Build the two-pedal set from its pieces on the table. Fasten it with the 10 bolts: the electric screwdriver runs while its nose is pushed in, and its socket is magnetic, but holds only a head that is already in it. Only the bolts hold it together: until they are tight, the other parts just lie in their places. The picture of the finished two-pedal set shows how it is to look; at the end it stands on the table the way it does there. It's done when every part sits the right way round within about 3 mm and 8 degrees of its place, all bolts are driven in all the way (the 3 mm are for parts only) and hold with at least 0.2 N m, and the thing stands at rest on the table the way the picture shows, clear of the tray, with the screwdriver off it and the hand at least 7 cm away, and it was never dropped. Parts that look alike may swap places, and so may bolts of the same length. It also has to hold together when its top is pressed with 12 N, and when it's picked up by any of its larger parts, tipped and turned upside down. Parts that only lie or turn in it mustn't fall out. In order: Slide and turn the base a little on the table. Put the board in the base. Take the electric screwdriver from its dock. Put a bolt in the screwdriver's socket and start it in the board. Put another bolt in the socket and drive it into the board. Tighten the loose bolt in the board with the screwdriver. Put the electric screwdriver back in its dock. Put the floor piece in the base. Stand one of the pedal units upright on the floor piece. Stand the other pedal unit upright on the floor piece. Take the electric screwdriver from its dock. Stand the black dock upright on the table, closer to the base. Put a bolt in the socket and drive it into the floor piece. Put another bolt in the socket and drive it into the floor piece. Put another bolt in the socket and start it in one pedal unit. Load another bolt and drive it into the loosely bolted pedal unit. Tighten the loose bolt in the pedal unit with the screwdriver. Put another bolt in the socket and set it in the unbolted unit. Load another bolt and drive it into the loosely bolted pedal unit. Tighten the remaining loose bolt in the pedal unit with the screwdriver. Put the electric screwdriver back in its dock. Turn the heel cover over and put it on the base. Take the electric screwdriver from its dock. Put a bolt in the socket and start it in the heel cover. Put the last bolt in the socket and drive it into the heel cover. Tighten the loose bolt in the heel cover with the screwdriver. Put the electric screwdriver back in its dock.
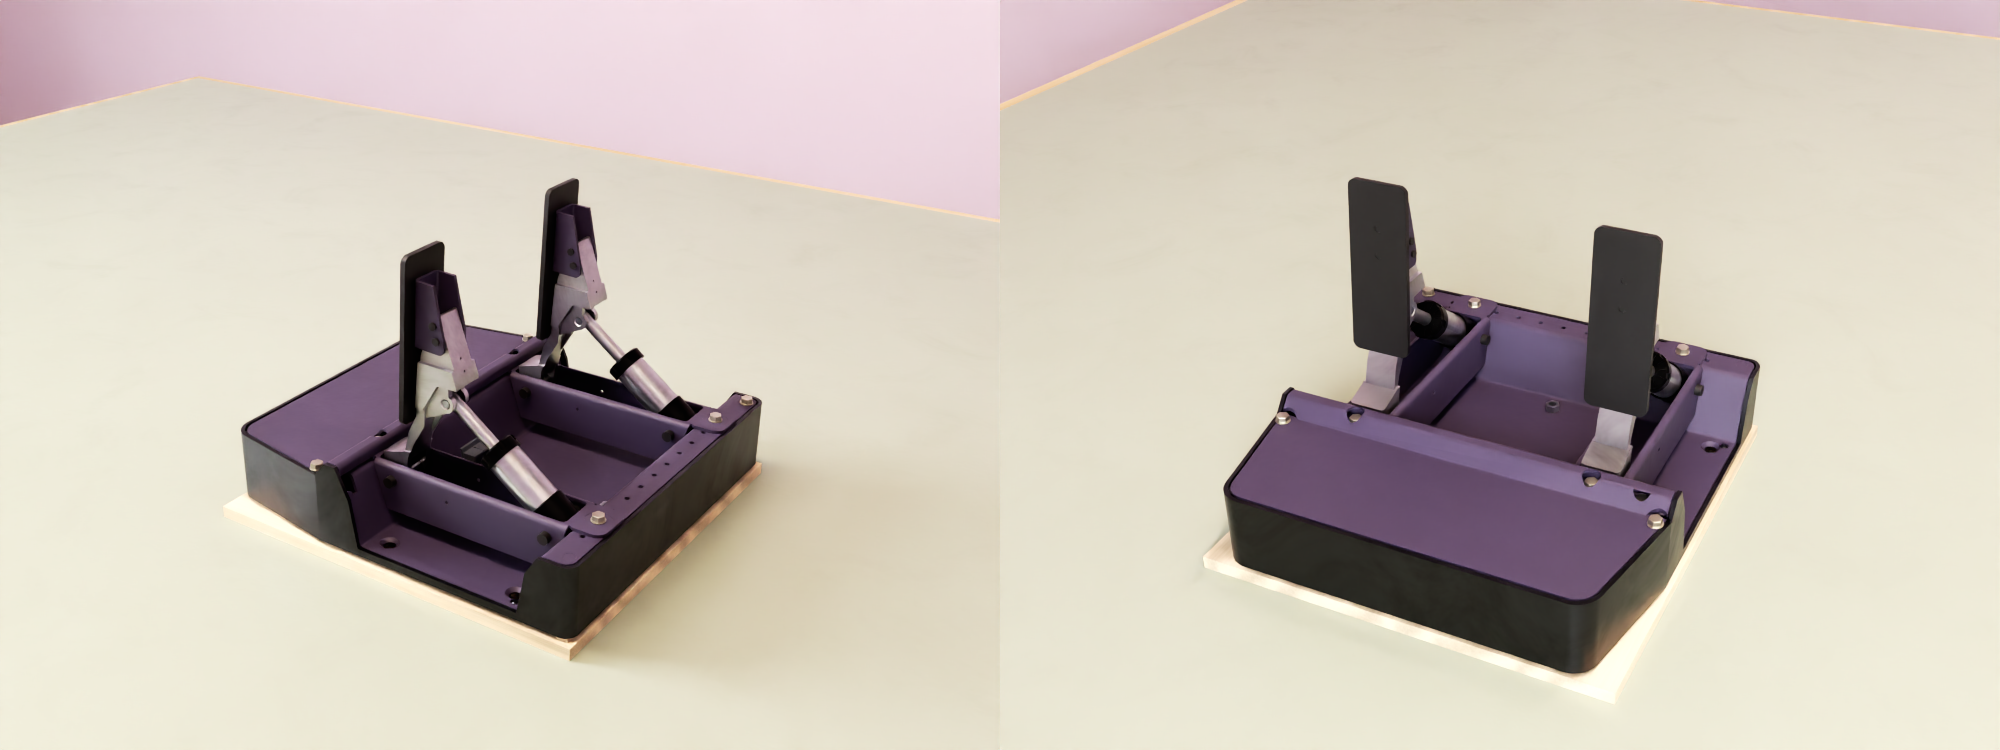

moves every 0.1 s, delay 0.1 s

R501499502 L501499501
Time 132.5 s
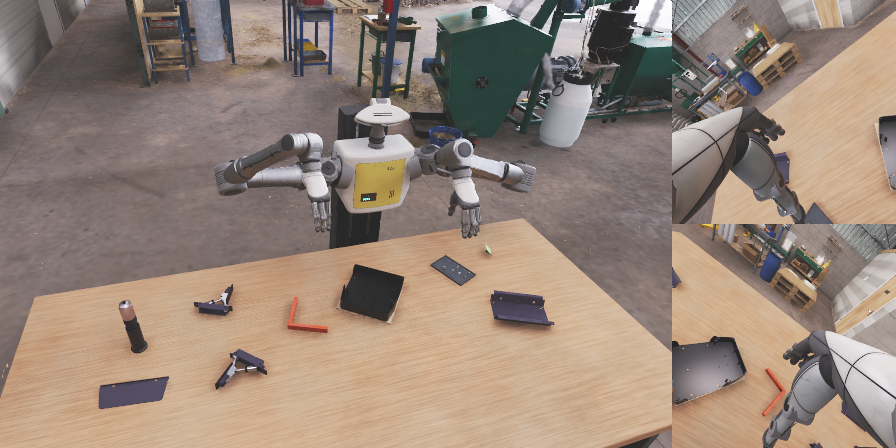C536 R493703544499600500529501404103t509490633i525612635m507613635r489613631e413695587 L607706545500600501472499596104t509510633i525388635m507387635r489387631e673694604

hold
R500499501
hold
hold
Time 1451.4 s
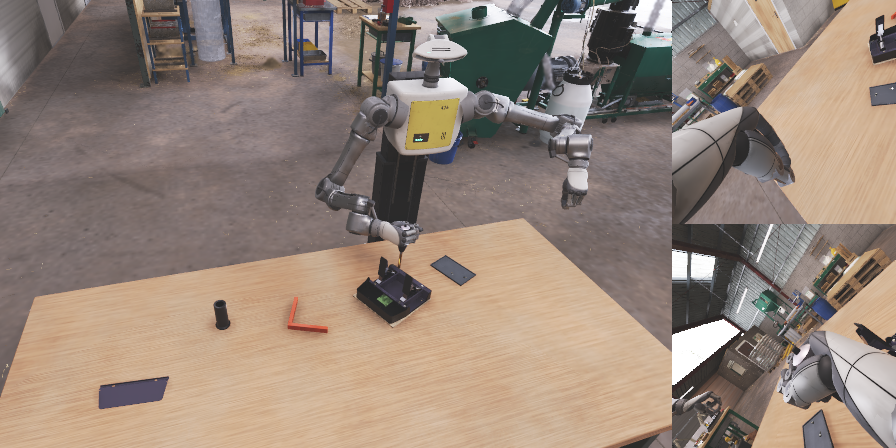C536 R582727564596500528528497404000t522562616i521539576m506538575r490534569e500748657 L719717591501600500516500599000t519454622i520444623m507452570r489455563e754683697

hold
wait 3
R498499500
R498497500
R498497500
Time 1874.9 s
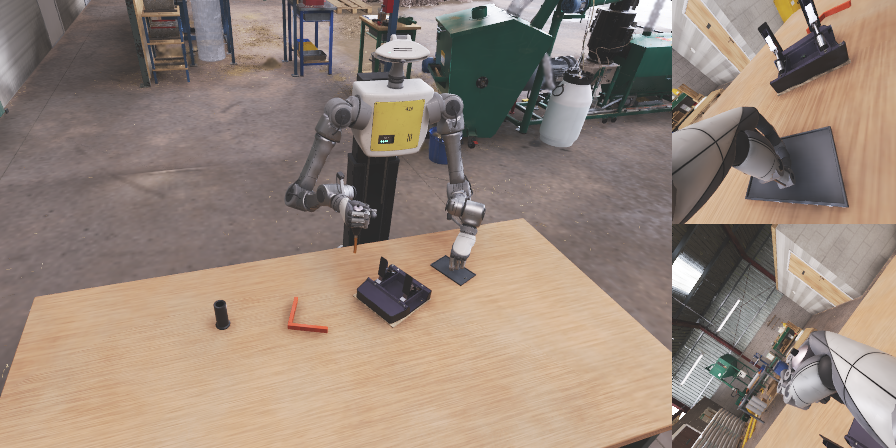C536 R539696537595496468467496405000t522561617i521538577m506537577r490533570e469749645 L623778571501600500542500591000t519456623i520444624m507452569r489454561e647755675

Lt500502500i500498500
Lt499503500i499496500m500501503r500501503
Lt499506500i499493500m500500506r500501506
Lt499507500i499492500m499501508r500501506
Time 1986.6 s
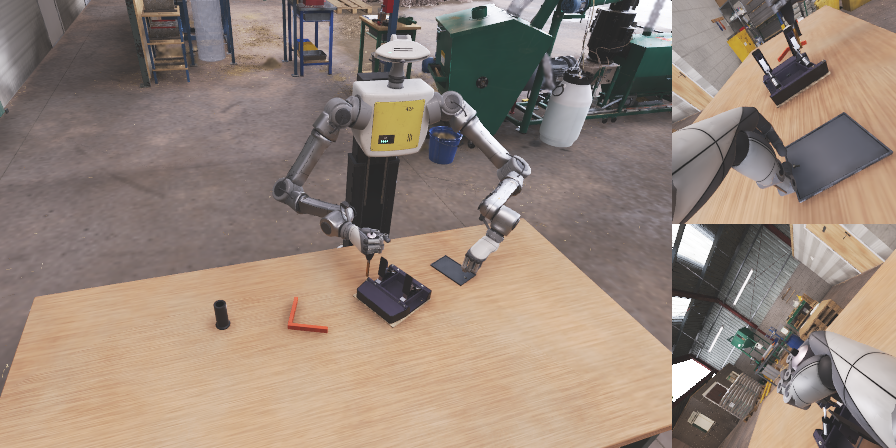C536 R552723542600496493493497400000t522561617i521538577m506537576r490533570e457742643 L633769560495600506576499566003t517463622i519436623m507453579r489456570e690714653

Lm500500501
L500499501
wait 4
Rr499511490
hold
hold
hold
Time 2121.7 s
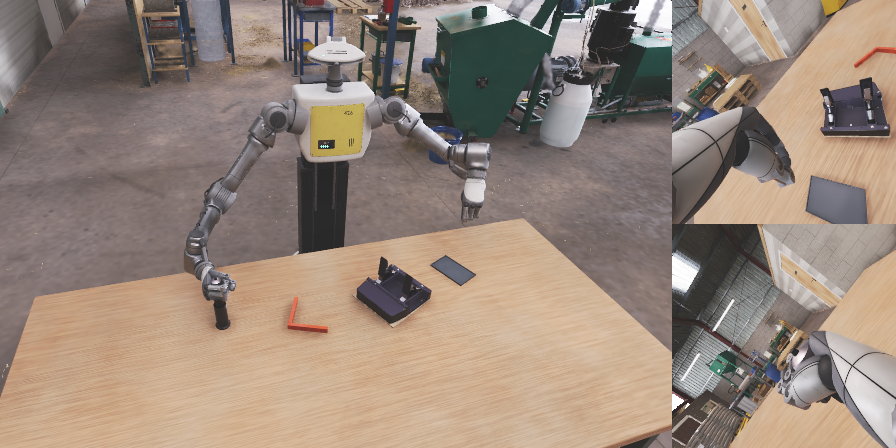C536 R431737494597496475475496403000t522561617i521538577m506537576r490533570e392736619 L619717566501600501517499599000t519455622i520444623m507452570r489454563e641714662

R501503501
R500503501
R500502501
R501501501
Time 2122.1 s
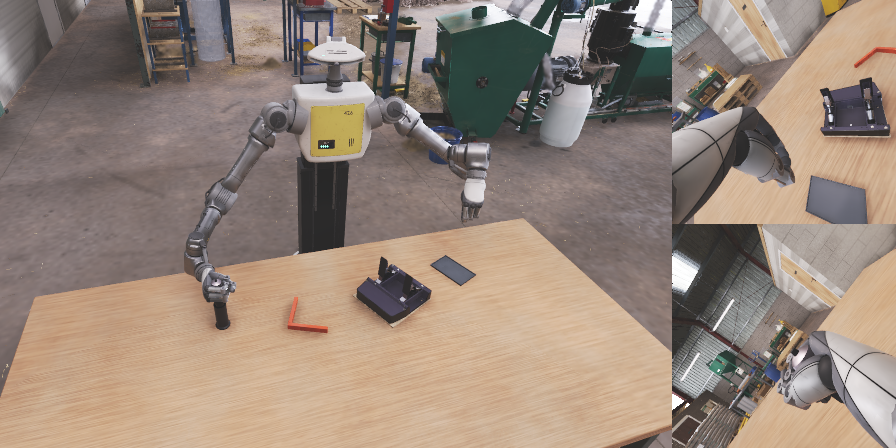C536 R431739494597496475475496403000t522561617i521538577m506537576r490533570e393736618 L619717566501600501517499599000t519455622i520444623m507452570r489454563e641714662

hold
hold
R500499501
Rr498511490
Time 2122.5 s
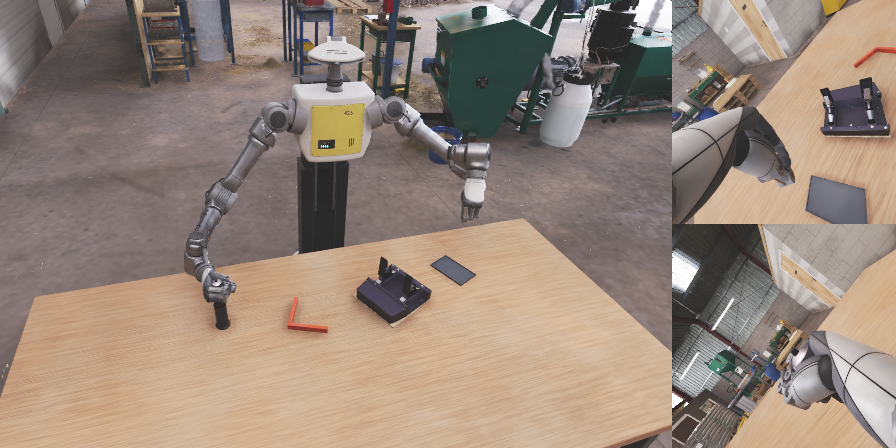C536 R431739494597497475475496403000t522561617i521538577m506537576r490533570e393736618 L619717566501600501517499599000t519455622i520444623m507452570r489454563e641714662

R500499501500500500500
hold
hold
Rr499511490
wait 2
R500499501500500499500i501506493m500504495r500505496
Rt500500502i500501507m500503500r500504497
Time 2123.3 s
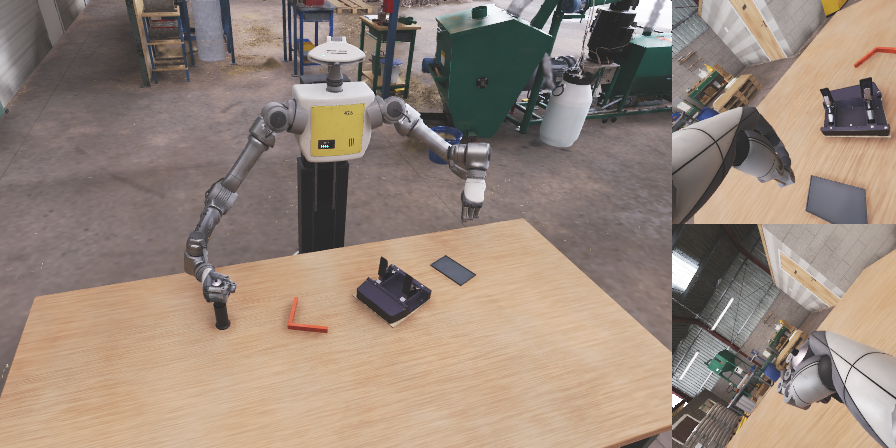C536 R431739494597497475475496403000t522561617i521538577m506537576r490533570e393736618 L619717566501600501517499599000t519455622i520444623m507452570r489454563e641714662

Rt495478516i501508537m500508524r499501510
Rt491455520i503538557m500530548r498521545
Rt490446512i506565551m500559551r497557558
Rt493455501i505563519m501564531r500574543
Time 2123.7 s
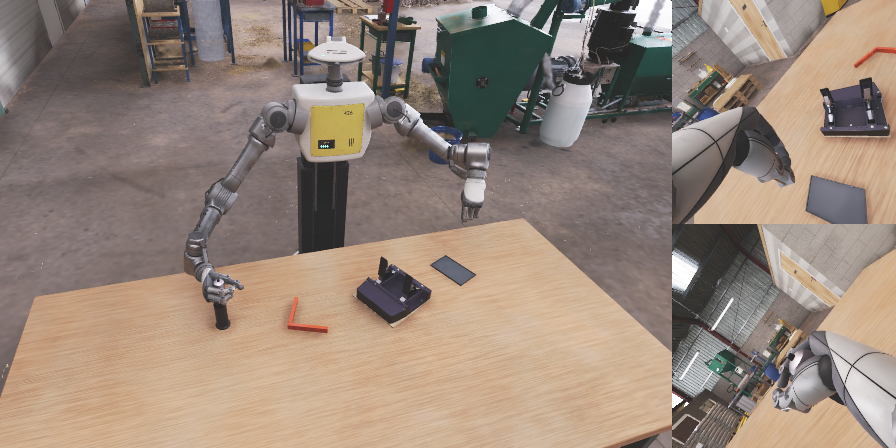C536 R431739494597497475475497403013t515528636i524560630m505554617r489542604e393736618 L619717566501600501517499599000t519455622i520444623m507452570r489454563e641714662

Rt496472496i499533499m501537509r501556514
Rt498487497i498513497m500518500r501525499
Rm500509500r500509498
Rm500507500
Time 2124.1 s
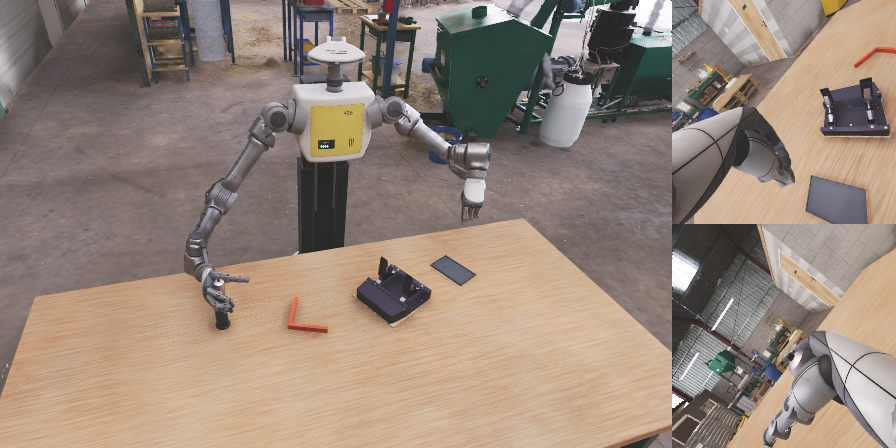C536 R431739494597497475475496403101t509491633i525609636m506608635r489610632e393736618 L619717566501600501517499599000t519455622i520444623m507452570r489454563e641714662

hold
R500499502r500501500
R497499503
R492499504
R485499505
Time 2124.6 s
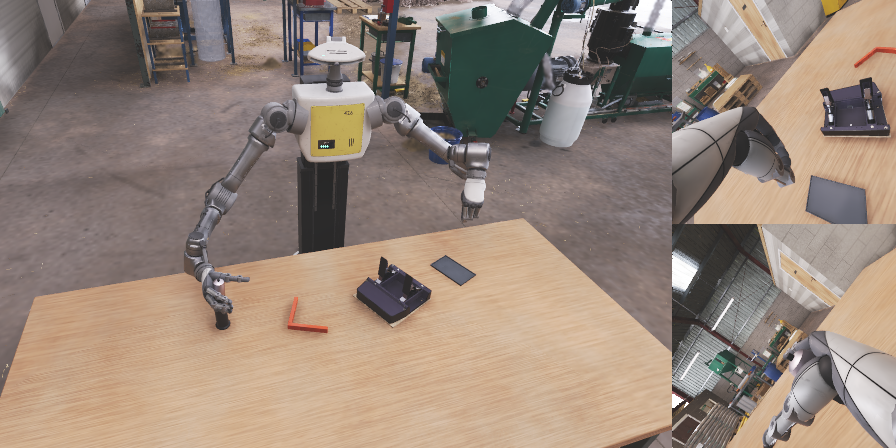C536 R430739494597497475475497403103t509490633i525612635m506613636r489613631e393736619 L619717566501600501517499599000t519455622i520444623m507452570r489454563e641714662

R478499506
R473498509
R469497510
R468498511
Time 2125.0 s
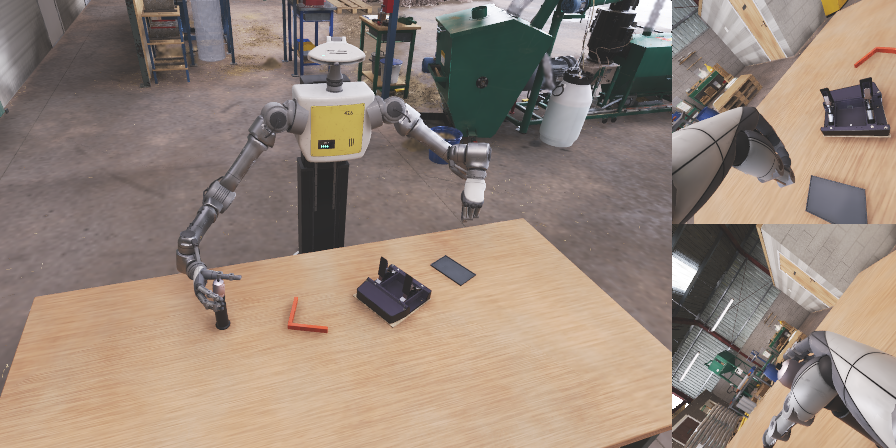C536 R423739497597497475475497403103t509490633i525612635m506613636r489613631e391735621 L619717566501600501517499599000t519455622i520444623m507452570r489454563e641714662

R469498512
R472499511
R476499509
R483499506
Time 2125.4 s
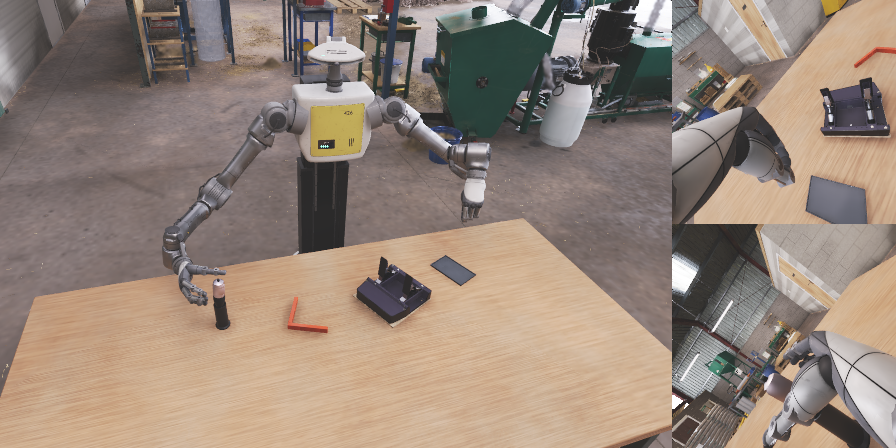C536 R409739502597497475475497403103t509490633i525612635m506613636r489613631e386733624 L619717566501600501517499599000t519455622i520444623m507452570r489454563e641714662

R489498504
R495499502
hold
hold
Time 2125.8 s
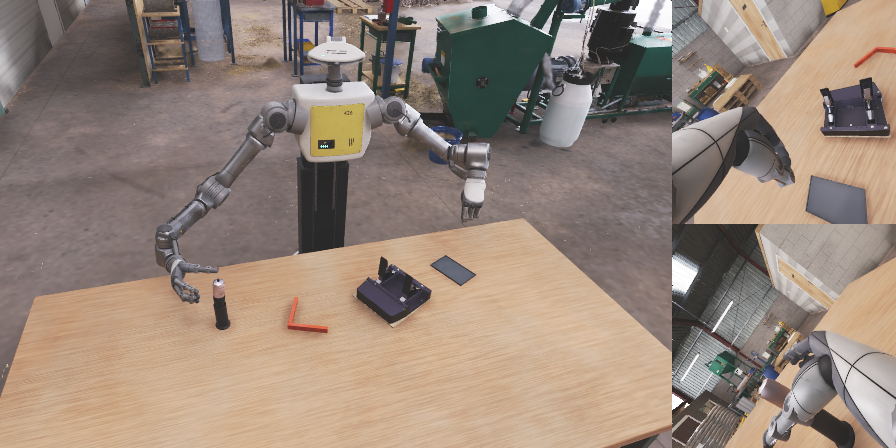C536 R404739503597497475475497403103t509490633i525612635m506613636r489613631e385733624 L619717566501600501517499599000t519455622i520444623m507452570r489454563e641714662

hold
hold
hold
hold
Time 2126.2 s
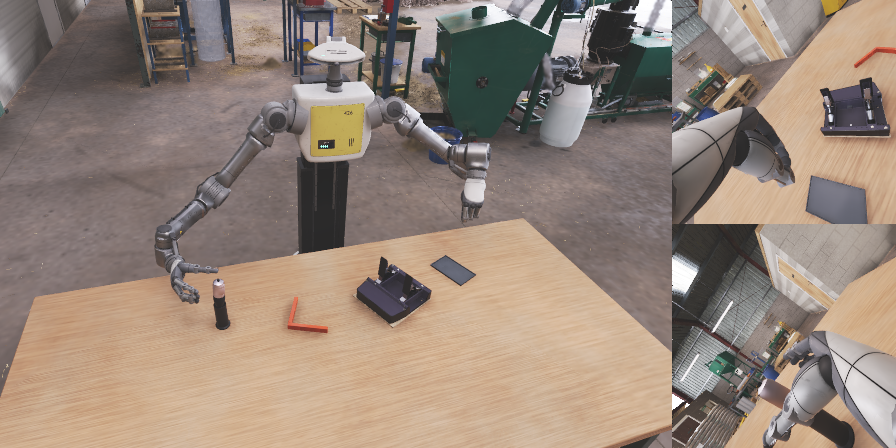C536 R404739503597497475475497403103t509490633i525612635m506613636r489613631e385733624 L619717566501600501517499599000t519455622i520444623m507452570r489454563e641714662

hold
hold
hold
hold
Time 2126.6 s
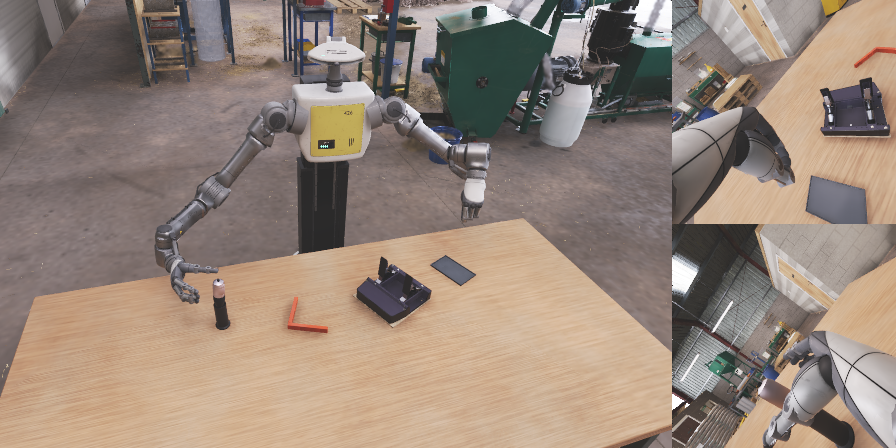C536 R404739503597497475475497403103t509490633i525612635m506613636r489613631e385733624 L619717566501600501517499599000t519455622i520444623m507452570r489454563e641714662

done
